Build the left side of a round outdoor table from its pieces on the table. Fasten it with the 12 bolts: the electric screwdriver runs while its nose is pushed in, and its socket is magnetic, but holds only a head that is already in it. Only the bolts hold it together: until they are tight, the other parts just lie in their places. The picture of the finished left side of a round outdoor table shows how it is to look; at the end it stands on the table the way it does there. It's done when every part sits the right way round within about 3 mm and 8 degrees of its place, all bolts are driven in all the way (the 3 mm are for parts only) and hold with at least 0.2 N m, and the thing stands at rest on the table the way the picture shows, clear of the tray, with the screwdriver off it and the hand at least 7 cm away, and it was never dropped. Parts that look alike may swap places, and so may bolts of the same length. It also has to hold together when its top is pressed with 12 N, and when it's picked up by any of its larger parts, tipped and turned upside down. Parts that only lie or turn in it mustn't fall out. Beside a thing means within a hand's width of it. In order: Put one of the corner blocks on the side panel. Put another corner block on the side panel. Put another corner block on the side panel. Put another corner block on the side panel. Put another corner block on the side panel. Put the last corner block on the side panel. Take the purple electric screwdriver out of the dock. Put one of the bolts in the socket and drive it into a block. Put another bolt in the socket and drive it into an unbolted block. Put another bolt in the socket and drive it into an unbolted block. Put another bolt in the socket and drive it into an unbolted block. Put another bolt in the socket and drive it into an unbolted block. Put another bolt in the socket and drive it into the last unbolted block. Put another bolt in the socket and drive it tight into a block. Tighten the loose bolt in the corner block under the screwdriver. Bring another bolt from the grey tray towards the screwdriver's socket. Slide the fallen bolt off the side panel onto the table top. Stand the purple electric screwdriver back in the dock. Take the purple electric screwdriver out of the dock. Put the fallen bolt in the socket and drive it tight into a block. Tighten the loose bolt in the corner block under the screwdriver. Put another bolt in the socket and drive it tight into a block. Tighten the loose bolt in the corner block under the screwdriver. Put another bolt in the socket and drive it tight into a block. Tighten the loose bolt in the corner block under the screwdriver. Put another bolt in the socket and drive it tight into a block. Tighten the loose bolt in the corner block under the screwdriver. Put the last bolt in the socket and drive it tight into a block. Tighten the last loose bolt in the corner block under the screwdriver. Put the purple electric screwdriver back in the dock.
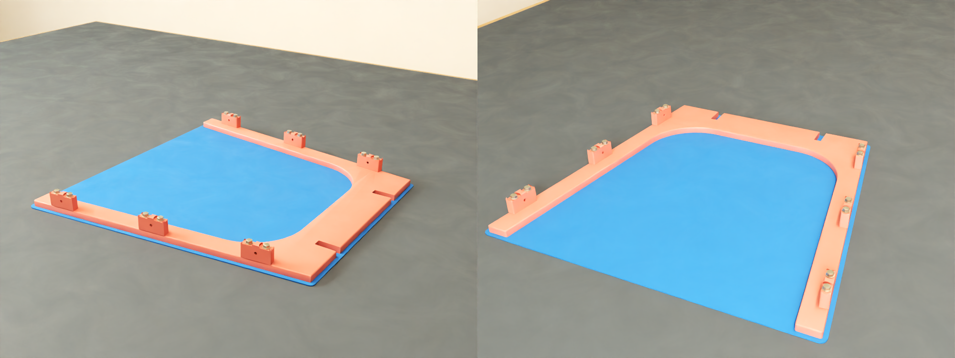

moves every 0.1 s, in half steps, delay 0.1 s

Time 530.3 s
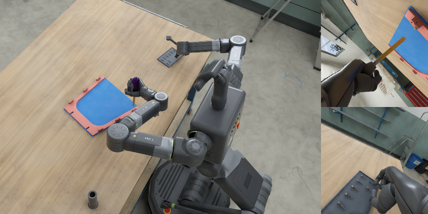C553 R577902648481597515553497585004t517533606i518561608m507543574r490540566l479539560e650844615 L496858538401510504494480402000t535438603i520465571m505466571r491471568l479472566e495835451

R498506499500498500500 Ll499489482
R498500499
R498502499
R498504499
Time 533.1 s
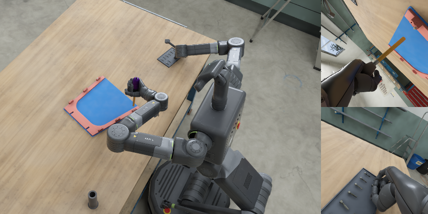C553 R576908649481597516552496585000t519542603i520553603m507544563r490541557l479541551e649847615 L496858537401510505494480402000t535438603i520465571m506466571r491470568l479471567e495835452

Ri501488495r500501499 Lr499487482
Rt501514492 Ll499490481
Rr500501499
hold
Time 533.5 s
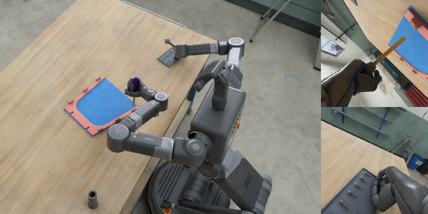C553 R576908649480597516552496585000t519542603i520553604m507545562r490542556l478542551e649847615 L496858537401510504494480402000t535438603i520465571m506466571r491470568l479471567e495835452

hold
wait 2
R501512496
R501502496
R501494496i502488494
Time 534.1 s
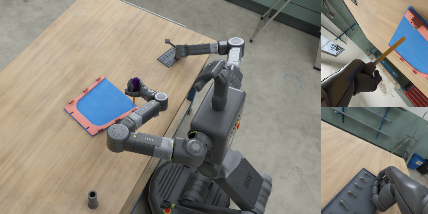C553 R576908649480597516552496586000t518542604i520553604m507545562r490543556l478542551e649847615 L496858537401510504494480402000t535438603i520465571m506466571r491470568l479472566e495835452

R500486497i502487493
R500480497i502488493
R501476496i502487493 Lm499490484
R501482496t502515491m500500501
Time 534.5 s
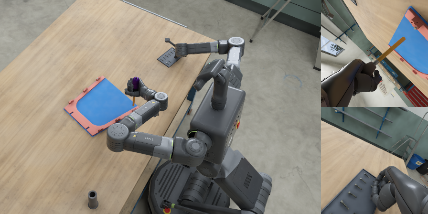C553 R576906649481597515551497586000t518542605i520552606m507545562r490543556l478542551e649846615 L496858538401510504494480402000t535438603i520465571m506466571r491470568l479472566e495835451

R501500498t502516490i502486491
Ri502486491
Rt502516489
Ri503485490m500500499
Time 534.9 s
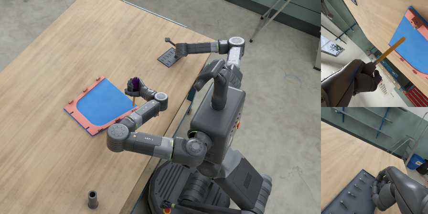C553 R576905649481597515551497586000t518542605i520552606m507545563r490543556l478542551e649846615 L496858537401510504494480402000t535438603i520465571m505466571r491470568l479472566e495835451

Rt503517489
Ri503485490
Lm500490484
Rt502513491i502488492m500500502r500500501l500499501
R501498496t501506496i501495497m500497504r500498506l501499503
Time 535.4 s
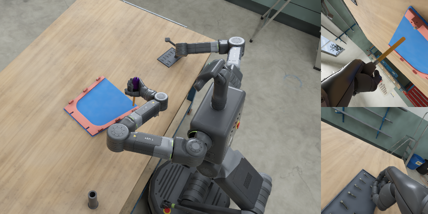C553 R576905649481597515551497586000t518543606i519552607m507545562r490543556l478542551e649846615 L496858537401510504494480402000t535438603i520465571m505466571r491470568l479472566e495835451

Rt500494500i499506500m500497509r500498505l501498507
Rt500492501i499507501m500499508r500498508l500498505
Ri499507501m500501505l500499503
Rm500500502r500500504l500500502
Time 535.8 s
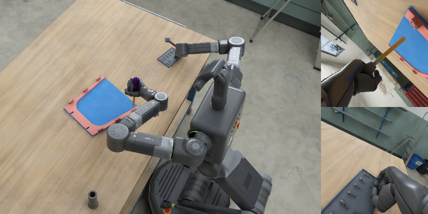C553 R576905648481597515551497586000t518539606i519556607m507542570r490540562l479540556e649846615 L496858537401510504494480402000t535438603i520465571m505466571r491470568l479472566e495835451

Rt500499500m499501503
Rt500499500r500500501l500500502
Rt500498500i500501500 Lr498487482
Rl500500501
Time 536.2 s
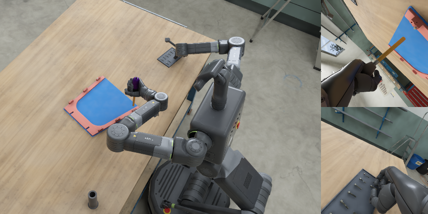C553 R576905648481597515551497586003t518534607i518560608m506544574r490540566l478539559e649846615 L496858537401510504494480402000t535438603i520465571m505466571r491470568l479472566e495835451

Rt500499500
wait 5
R501496498 Lm500490484
R503490497
R504480495
R508472494
R512470492
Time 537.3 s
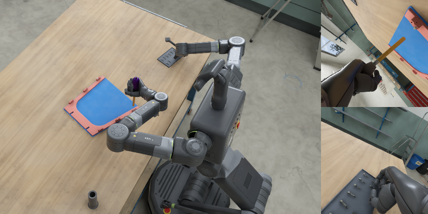C553 R576904648481597515551497586004t518533607i518560608m506544574r490540566l478539559e649845615 L496858538401510504494480402000t535438603i520465571m505466571r491471568l479472566e495835451

R511476493
R508482494
hold
R503492497 Li501491486
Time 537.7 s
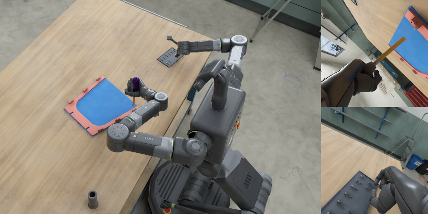C553 R578900647481597515551497586004t518533607i518560608m506544574r490540566l478539559e651843615 L496858537401510504494480402000t535438603i520465571m505466571r491471568l479472566e495835451

hold
hold
hold
Lr499487482
hold
hold
hold
Ll499489481
hold
hold
hold
hold
hold
Li501492485
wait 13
Li502492485
hold
Lm501489484
hold
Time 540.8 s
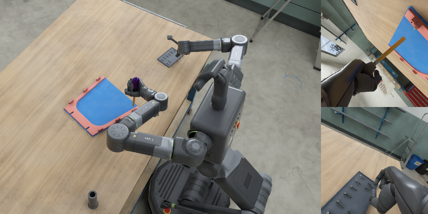C553 R578899647481597515551497586004t518533607i518560608m506544574r490540566l478539559e652842615 L496858537401510504494480402000t535438603i520465571m505466571r491471568l479472566e495835451

hold
hold
hold
Lm500489484
hold
Li501492485
Lm499489484
hold
hold
Lr498488481
hold
hold
hold
hold
hold
hold
hold
Lr499487482
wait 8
Lm500489484
hold
hold
hold
hold
hold
hold
hold
Ll498489482
hold
hold
Lr498487483l499489482
hold
hold
hold
hold
hold
Rt500501500i500499500
R498494493500496500500t500502499i500498499
R494490488501488498500t501506497i501494497m500500498r500500498l501500499
R488486480502478494500t501510495i502491495m500500497r500500497l501500497 Li501491486
R483482470503468490500t501511495i502490495
R476476463504456485500i501494498m500500497r500500497
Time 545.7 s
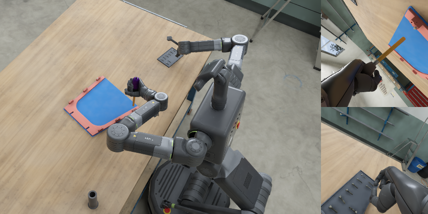C553 R577898645481597514545496589000t518538604i519555605m506544573r490540564l479539558e652842615 L496858537401510504494480402000t535438603i520465571m505466571r491471568l479472566e495835451

R470472455504446483500t499495503i499505504m500500503r500500502l500500502
R466470449505440481500r500500502l500500502
R465468448504440483500
R464468450504438483500i499502501r500500502l500500502 Lr499487482
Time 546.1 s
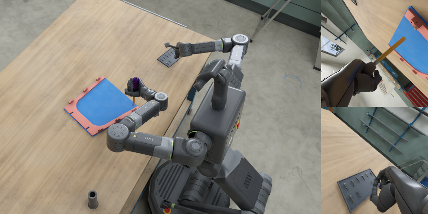C553 R572894638487599512516491598000t518540604i520555606m506544572r490540564l479539557e652841615 L496858537401510504494480402000t535438603i520465571m505466571r491471568l479472566e495835451

R464466450505438481500
R465466448505438481500
R463466447504440480500
R466468449502440481500
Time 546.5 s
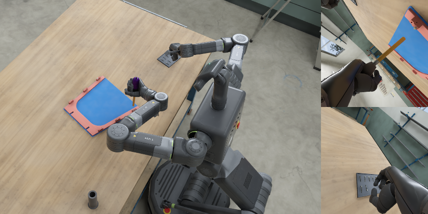C553 R564888627496599511468488594000t517536606i519558608m506544575r490540566l479539560e651841615 L496858537401510504494480402000t535438603i520465571m505466571r491471568l479472566e495835451

R467470452504438483500 Ll499489481
R472476459503438484500
R474482466499438486500
R481490479494438488500 Li501492485
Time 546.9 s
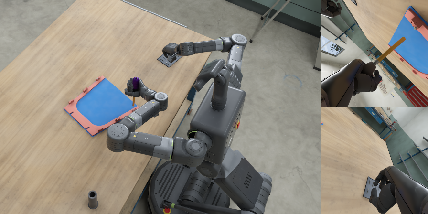C553 R557882618504599514431493572000t517536606i519558608m506544575r490540566l479539560e649842616 L496858537401510504494480402000t535438603i520465571m505466571r491471568l479472566e495835451

R489498494492438491500
R499508507488438493500
R506516521485438496500
R510520532481438498500
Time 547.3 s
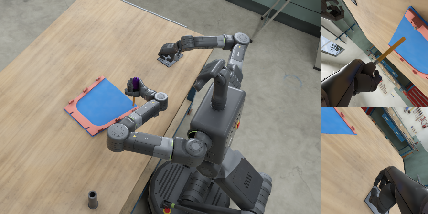C553 R555882616506599511407502537000t517536606i519558608m506544575r490540566l479539560e653838615 L496858537401510505494480402000t535438603i519465571m505466571r491471568l479472566e495835451

R512524536481440498500
R511524537481440498500
R511526534481438498500
R511524534480438499500
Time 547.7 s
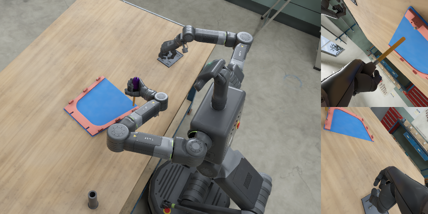C553 R556887622506600500400506495000t517536606i519558608m506544575r490540566l479539560e655836614 L496858538401510505493480402000t535438603i519465571m505466571r491471568l479472566e495835451

R509524533481438498500e443546513
R511524534481438498500 Li502492485
R509526533483438496500
R509524530483442496500
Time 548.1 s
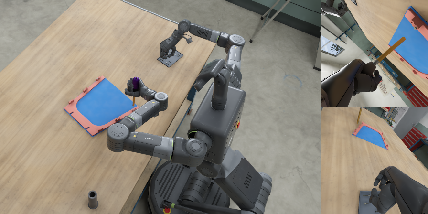C553 R558892629509599490411503454000t517536606i519558608m506544575r490540566l479539560e645845617 L496858538401510505493480402000t535438603i520465571m505466571r491471568l479472566e495835451

R507520526485450496500
R506516521490460497500
R507512513491470498500
R504506508496480499500
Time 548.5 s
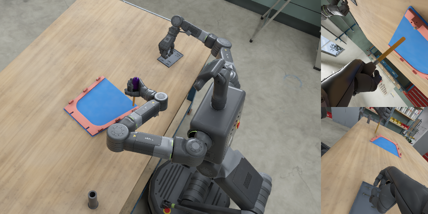C553 R560897634515597483432498427000t517536606i519558608m506544575r490540566l479539560e628853617 L496858538401510504494480402000t536438603i520465571m505466571r491471568l479472566e495835451

R502502504498486499500
R503502503
R502500501498496499500
Li501492485
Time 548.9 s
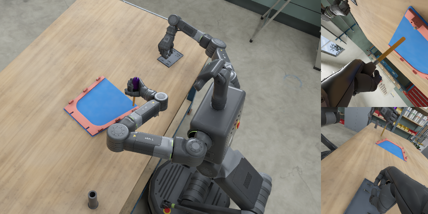C553 R561898636517597482441496420000t517536606i519558608m506544575r490540566l479539560e622854617 L496858537401510505494480402000t536438603i520465571m505466571r491471568l479472566e495835451

hold
hold
hold
hold
Ll499489482
hold
hold
hold
hold
hold
hold
hold
hold
hold
hold
Lr498487483
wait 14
Lr499487482
hold
hold
hold
hold
Ll498490482
hold
hold
hold
Ll499489482
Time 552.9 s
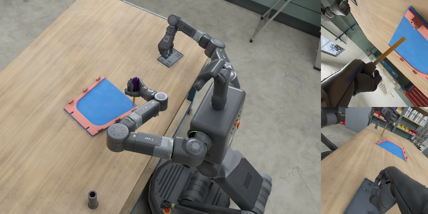C553 R561899636518597481441495419000t517536606i519558608m506544575r490540566l479539560e621854617 L496858537401510504494480402000t535438603i520465571m505466571r491471568l479472566e495835451

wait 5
Ll499489481
hold
hold
R503500497
R507508495
R512514492
R515516491502502501500
R515514491
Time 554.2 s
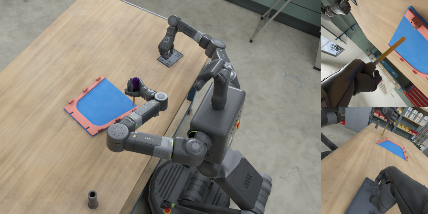C553 R562901636518597481441495419000t517536606i519558608m506544575r490540566l479539560e622854617 L496858537401510504494480402000t535438603i520465571m505466571r491471568l479472566e495835451

R511512493500502500500
R507506495
R503502497500502500500 Lr498487482
R503500497
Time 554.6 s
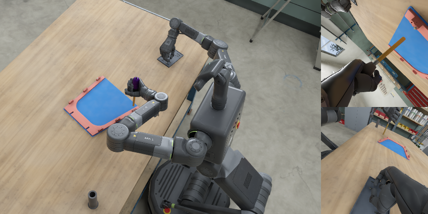C553 R564903635518597481440496420000t517536606i519558608m506544575r490540566l479539560e625855617 L496858537401510505494480402000t535438603i520465571m505466571r491471568l479472566e495835451

R503504497
R503508497
R500510497
R500510497
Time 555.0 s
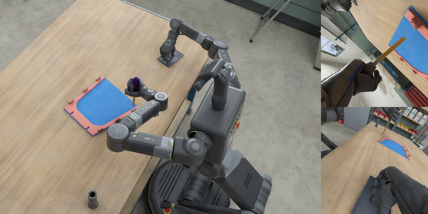C553 R564905635517597481439496421000t517536606i519558608m506544575r490540566l479539560e626856616 L496858537401510504494480402000t535438603i520465571m505466571r491471568l479472566e495835451

R503510497
R503510497
R501508498
R500508497
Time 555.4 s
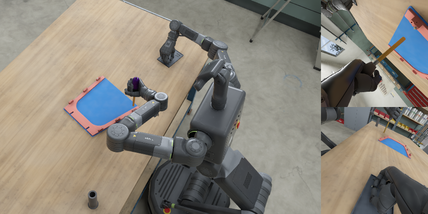C553 R564907635517597481439495421000t517536606i519558608m506544575r490540566l479539560e626857616 L496858537401510504494480402000t535438603i520465571m505466571r491471568l479472566e495835451

R500512497
R500514497
Rt500502500i500498500m500500499r500500499l500500499
R501514498t500505499i500496499m500500497r500500497l500500497
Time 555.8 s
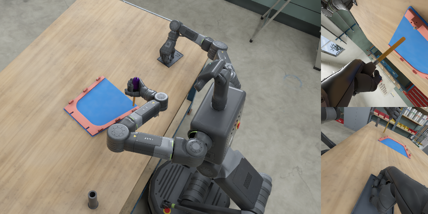C553 R564908635516597481439495421000t518536605i519557607m506544575r490540566l479539560e625857616 L496858537401510505494480402000t535438603i520465571m505466571r491471568l479472566e495835451

Rt501509496i501492496
Rt501511494i502490494m500500497r500500497 Ll499489482
R503512500503500497500t501508496i501493497m500500497r500500497l501501498
Rt501507497m500500497l501501498
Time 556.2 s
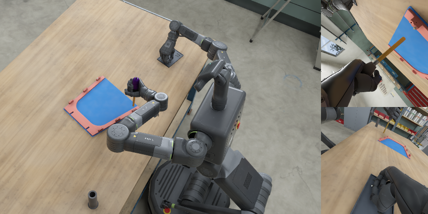C553 R563908635516597481440494421000t518541604i520554605m506544571r490540563l479539557e625857616 L496858537401510504494480402000t535438603i520465571m505466571r491471568l479472566e495835451

Rt501512494i501488494m500500497r500500497l501501498 Lr499487482
Rt502513492i503487493m500500497r500500497l500500498
Rt502514491i503486492m500500497l500500498
Rm500500497r500501497l500500498
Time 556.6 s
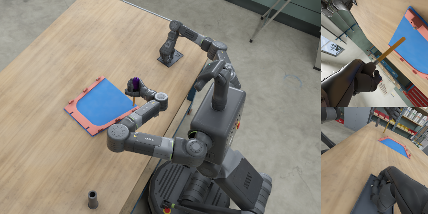C553 R563908635516597481440494420000t518541604i519554606m506544568r491540560l479540555e625857616 L496858537401510505494480402000t535438603i520465571m505466571r491471568l479472566e495835451

Rm500500497l500500498
Rl500501498
Rm500501498r499501499
Rl500501499
Rr499501499
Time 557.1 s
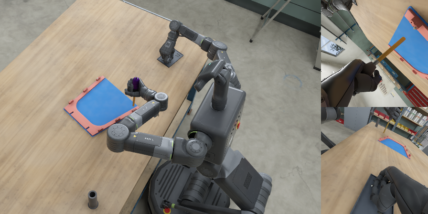C553 R563908635516597481440494420000t518541604i519554606m506544564r491541557l479541552e625857616 L496858537401510505494480402000t535438603i520465571m505466571r491471568l479472566e495835451

Rr500502499
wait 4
R504512498
R504504498i503486491
R504496498
R503488497 L501496498
R503478497
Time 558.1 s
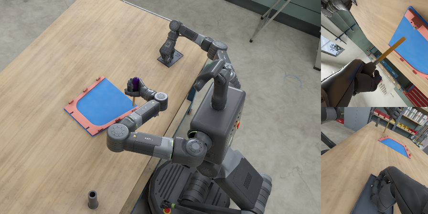C553 R564907635517597481440495420000t518541605i519554606m506545563r490543556l478542551e625857616 L496858538401510504494480402000t535438603i520465571m505466571r491471568l479472566e495835451

R501474496
R501476496e503486505
R501486496
R501492498
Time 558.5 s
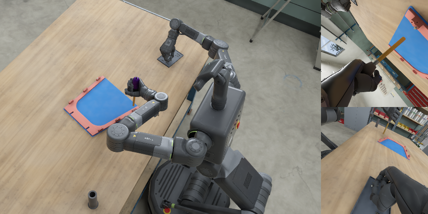C553 R564904635517597482440496420000t518541605i519554606m506545563r490543556l478542551e626855617 L496858537401510505494480402000t535438603i520465571m505466571r491471568l479472566e495835451

hold
hold
hold
Ll498490482
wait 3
Ll499489482
hold
R503492497
R501480498
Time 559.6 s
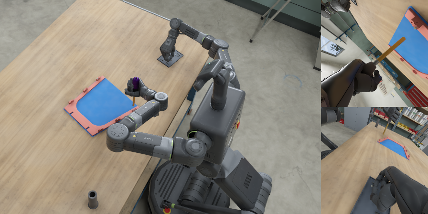C553 R564903635517597482440496420000t518541605i519554606m506545563r490543556l478542551e626855617 L496858538401510504494480402000t535438603i520465571m505466571r491471568l479472566e495835451

R493466489498504499500
R482454475494510495500 Lr498487482l499489481
R467456452489518491500 Li501491486
R450464431483526486500
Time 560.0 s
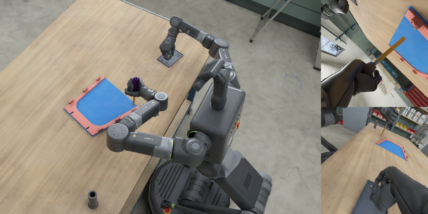C553 R562898633518596480437495422000t518541605i519554606m506545563r490543556l478542551e627853617 L496858538401510504494480402000t535438603i520465571m505466571r491471568l479472566e495835451

R437476415478532482500
R431480410478534482500
R430482409480534481500 L498496496503498497500
R434480410478534482500e483510496 L494494492508496494500
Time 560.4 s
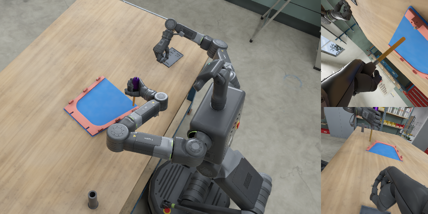C553 R551893617523590464423494437000t518541605i519554606m506545563r490543556l478542551e624855617 L496858537401510504494480402000t535438603i519465571m505466571r491471568l479472566e495835451

R435480409477534481500t502514491 L487490484513490490500
R434480410477536481500 L482484478520486485500
R432484409478536482500 L476480473529480480500
R431486410478536482500i503486490 L468476466536476475500
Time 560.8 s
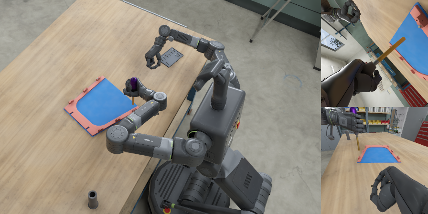C553 R538889599525580445410498457000t518541605i519554606m506545563r490543556l478542551e620858616 L494857535401516500498488401000t535438603i519465571m505466571r491471568l479472566e495837449

R432484409478534482500e472512493 L462472464540472473500
R434482410477534481500 L459470462541472472500
R436482411478536482500 L459472464541472472500e498514470
R435484409478536482500 L461478466541472472500
